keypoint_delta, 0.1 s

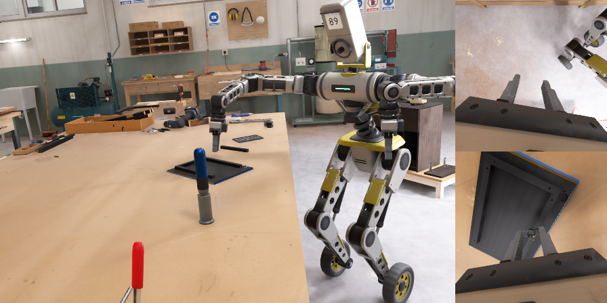R -91 445 1721, -15 98 -13, 14 15 98, 32. L 504 398 1291, 1 100 0, 34 -1 94, 45. Base. Camera 521, -2 26 97, 100 8 0

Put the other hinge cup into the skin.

R495503505490500513518500491 L500500500 B500500500
